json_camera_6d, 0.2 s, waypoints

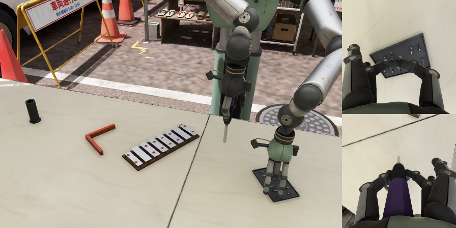R 194 -5 1073, -2 82 57, 47 -49 73, 22, tips 0 -21 144, 23 77 145, 0 18 145, -23 78 145. L 341 209 1084, -10 87 48, 21 -45 87, 0, tips 0 9 128, 23 -89 140, 0 -5 130, -23 -77 145. Base. Camera 808, 1 -83 -56
{"right": {"position": [0.194, -0.005, 1.073], "rotation": [-0.883, -0.282, 0.375, 0.469, -0.491, 0.734], "gripper": 0.022, "thumb": [0.000, -0.021, 0.144], "index": [0.023, 0.077, 0.145], "middle": [0.000, 0.018, 0.145], "ring": [-0.023, 0.078, 0.145]}, "left": {"position": [0.341, 0.209, 1.084], "rotation": [-0.973, -0.187, 0.133, 0.206, -0.455, 0.867], "gripper": 0.000, "thumb": [0.000, 0.009, 0.128], "index": [0.023, -0.089, 0.140], "middle": [0.000, -0.005, 0.130], "ring": [-0.023, -0.077, 0.145]}, "base": [0.000, 0.000, 0.000]}

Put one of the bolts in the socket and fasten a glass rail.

{"right": {"position": [0.195, -0.012, 1.068], "rotation": [-0.843, -0.321, 0.431, 0.537, -0.471, 0.700], "gripper": 0.008, "thumb": [0.000, 0.003, 0.133], "index": [0.023, 0.077, 0.145], "middle": [0.000, -0.018, 0.125], "ring": [-0.023, 0.078, 0.145]}, "left": {"position": [0.304, 0.179, 1.095], "rotation": [-0.898, -0.433, -0.081, 0.131, -0.440, 0.889], "gripper": 0.000, "thumb": [0.000, 0.005, 0.125], "index": [0.023, -0.089, 0.140], "middle": [0.000, -0.002, 0.130], "ring": [-0.023, -0.077, 0.145]}, "base": [0.000, 0.000, 0.000]}
